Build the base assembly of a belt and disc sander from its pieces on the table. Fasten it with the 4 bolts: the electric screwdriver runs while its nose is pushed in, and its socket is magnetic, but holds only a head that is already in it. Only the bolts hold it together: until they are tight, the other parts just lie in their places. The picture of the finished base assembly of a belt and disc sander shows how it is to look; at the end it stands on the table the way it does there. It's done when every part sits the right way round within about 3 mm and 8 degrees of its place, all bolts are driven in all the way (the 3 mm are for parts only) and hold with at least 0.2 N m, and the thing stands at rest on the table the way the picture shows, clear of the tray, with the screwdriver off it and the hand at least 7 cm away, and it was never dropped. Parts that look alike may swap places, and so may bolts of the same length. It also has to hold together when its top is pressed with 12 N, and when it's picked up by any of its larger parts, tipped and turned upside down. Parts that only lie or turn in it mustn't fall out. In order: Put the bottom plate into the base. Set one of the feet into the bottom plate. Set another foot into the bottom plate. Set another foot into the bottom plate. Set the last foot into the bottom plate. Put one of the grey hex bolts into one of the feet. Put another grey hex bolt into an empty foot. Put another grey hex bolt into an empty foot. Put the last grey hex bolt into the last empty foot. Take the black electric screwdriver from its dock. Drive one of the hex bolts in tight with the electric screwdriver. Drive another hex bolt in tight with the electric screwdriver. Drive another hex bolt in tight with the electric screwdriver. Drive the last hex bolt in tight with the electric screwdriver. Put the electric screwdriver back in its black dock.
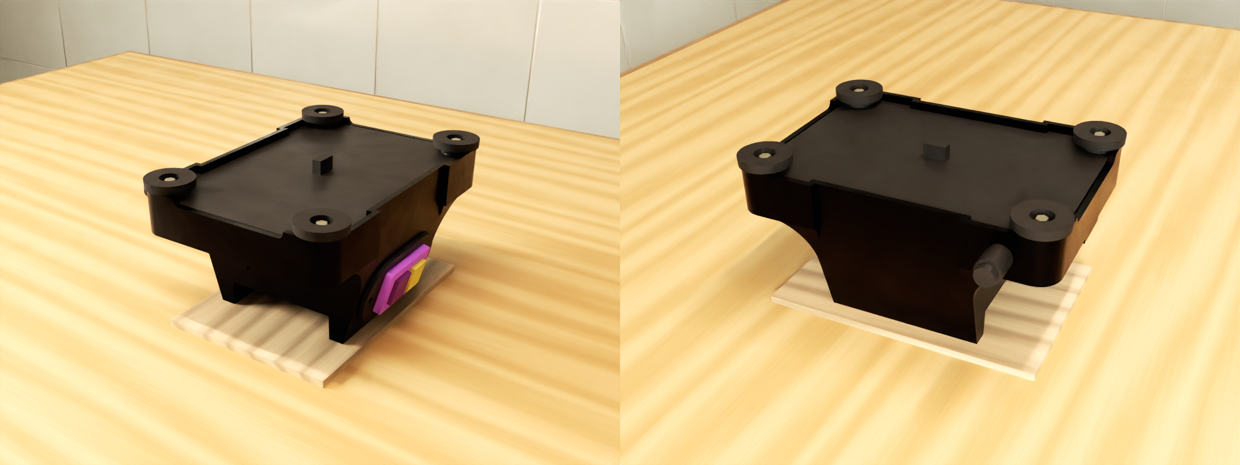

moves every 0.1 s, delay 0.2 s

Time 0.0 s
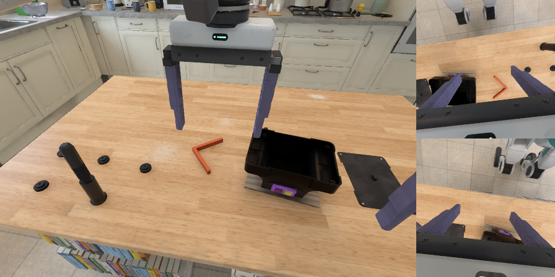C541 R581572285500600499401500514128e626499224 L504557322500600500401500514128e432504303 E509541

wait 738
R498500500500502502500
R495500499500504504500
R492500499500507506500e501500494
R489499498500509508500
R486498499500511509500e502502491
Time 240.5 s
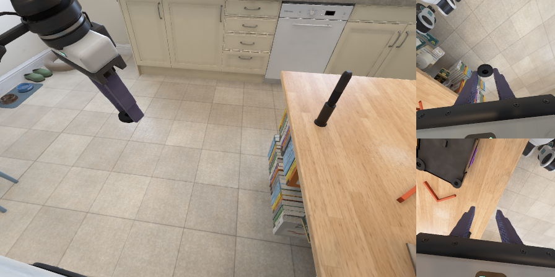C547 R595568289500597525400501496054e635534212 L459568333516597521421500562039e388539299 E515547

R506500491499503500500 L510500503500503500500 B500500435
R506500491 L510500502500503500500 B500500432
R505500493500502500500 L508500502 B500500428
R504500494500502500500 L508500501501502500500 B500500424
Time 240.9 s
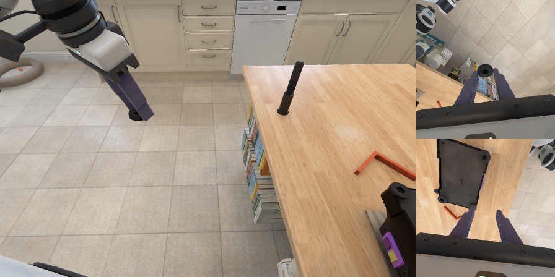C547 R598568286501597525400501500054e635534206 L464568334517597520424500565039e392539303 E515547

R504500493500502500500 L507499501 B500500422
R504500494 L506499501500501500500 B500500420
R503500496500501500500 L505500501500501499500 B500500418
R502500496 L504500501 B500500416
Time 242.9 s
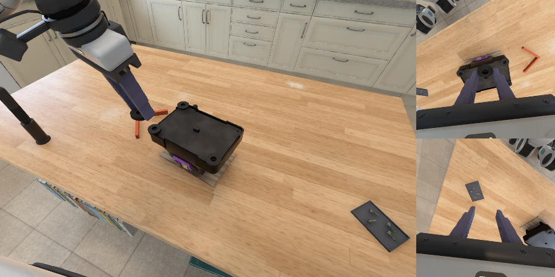C547 R598568287500597525400500499054e635534210 L463568334517597520423500564039e390539300 E515547

R493500510500497500500 L488500497500498500500 B500500475
R493500510500497500500 L488500497500497500500 B500500482
R492500510500497500500 L488500496500497500500 B500500489
R491500510500497500500 L487500495500497500500
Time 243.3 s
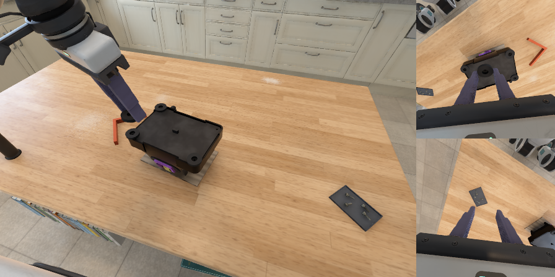C547 R595568291499597525400500494054e635535217 L458568332516597521421500561039e385539295 E515547

R492500510500497500500 L488500496500497500500
R494500508 L491500497
R497500504 L495500498500499500500
R499500502
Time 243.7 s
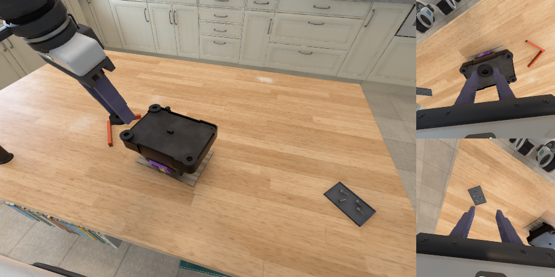C547 R591568295498597525401500490054e634535224 L453568331515596522418500557039e381538291 E515547

hold
R499500501500499500500 L499500500
hold
hold
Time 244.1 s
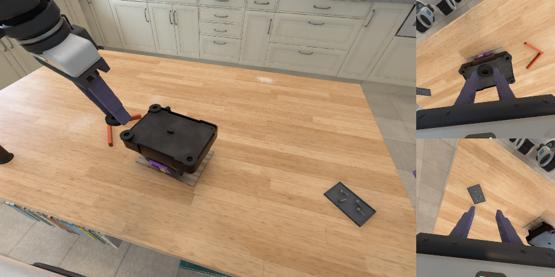C547 R591568296498597525401500490054e634535225 L452568330515596522418500557039e380538290 E515547

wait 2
E506500
E521500
E538500
E542500
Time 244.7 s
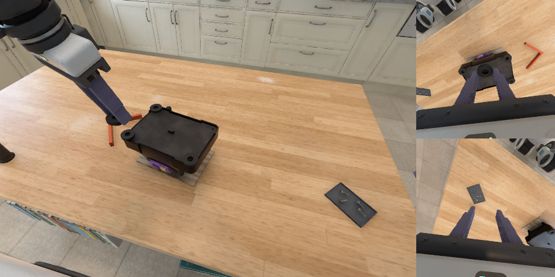C547 R592568294498597525400500492054e634535221 L454568331515596521419500559039e382538293 E517547

hold
hold
hold
hold
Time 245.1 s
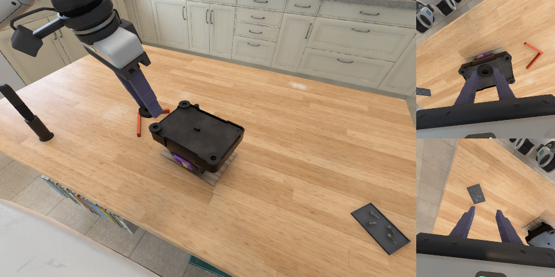C547 R600568280502597525400500506054e631535202 L469568337518596519428500570039e392538309 E525547

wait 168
R500500500500500500503
R501505502500501500500 L504502502
R504512505500502500491 L510506504500501500500
R507522509499508501500 L520510508500504499500
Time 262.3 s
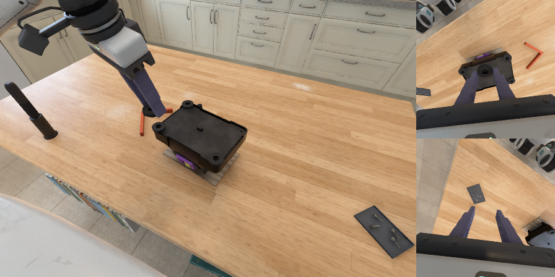C547 R600569280502597525400500507054e631535202 L470569337518596519429500570039e393538310 E525547

R510529513498516503478 L530513513501508498500
R512534514497522504500 L538516517502512497500
R514534515496525503491 L543517519502516496500
R514533514496527503500 L546516519502518496500
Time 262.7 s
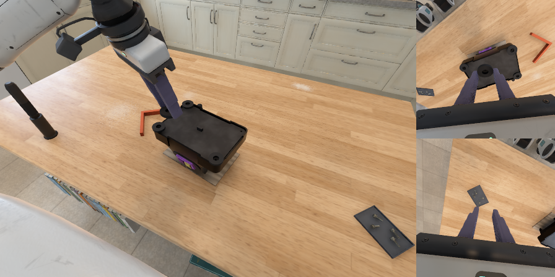C547 R604581285503598521404497528035e631539204 L482574343523596517437501578039e401542316 E525547

R513532514496527504491 L547515519503518496500
R513531514497527504500 L547516518503517495500
R513531514497527503492 L546517518502517495500
R512531514497526503500 L545518518502518495500
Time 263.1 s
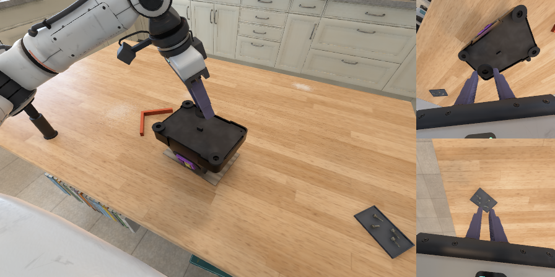C547 R610595291505599512424496564017e630544212 L502581351532594512460502592039e414547323 E525547

R512532514497526503500e496509517 L544520517503518495500
R511533513496527504500 L538524515503515496500
R509534513496527504500 L530527512502512497500
R506536511497525503500 L520525509502508497500
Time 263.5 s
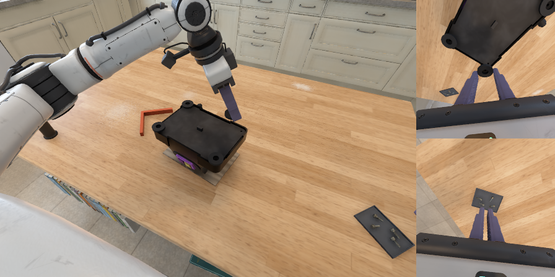C547 R616609297503600504456497590008e628548220 L520590358539592505485501599039e428552326 E525547

R503537509498522502500 L510519505501504498500e504506499
R499532507499515502500 L503511501
R497523504499507501500 L501504500
R497513501500503500500
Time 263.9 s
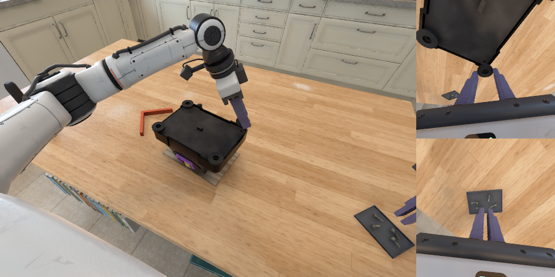C547 R617625301499600499487501599008e624555226 L525599361542591503493500600039e432555326 E525547

R498505500
R500501500
hold
hold
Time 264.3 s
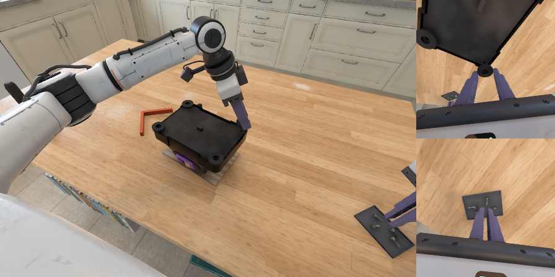C547 R616628301499600499489501599008e624557227 L526599361542591503492500600039e432555326 E525547

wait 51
L499501500
L498506500
L497511500
L499513500
L501511500
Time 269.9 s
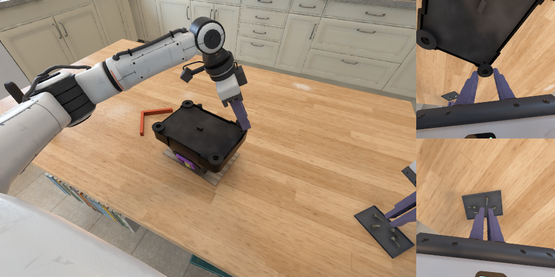C547 R616628301499600499489501599008e624557227 L525601361542591503492500600039e432556325 E525547

L502508500
L501506500
hold
hold
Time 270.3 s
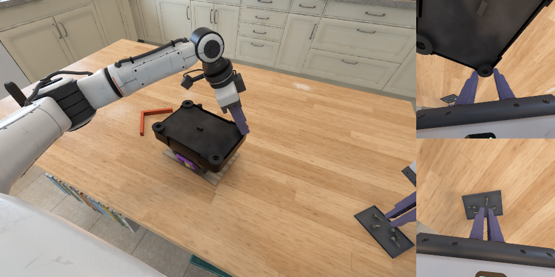C547 R616628301499600499489501599008e624557227 L525605361542591503492500600039e432558325 E525547

hold
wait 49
R498504500
R494509499
R492514499
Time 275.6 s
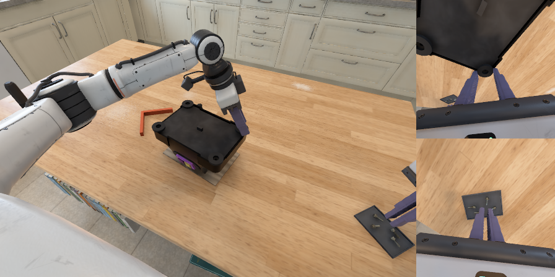C547 R616629301499600499489501599008e624557227 L525605361542591503492500600039e432558325 E525547

R492516500
R494516500
R498513500
R500509500
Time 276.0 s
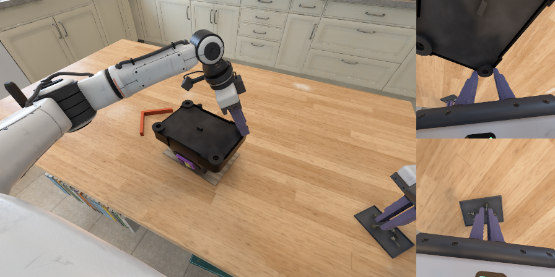C547 R613635301499600499489501599008e623560227 L525605361542591503492500600039e432558325 E525547

R500506500
R500503500
hold
R500500500500500500492
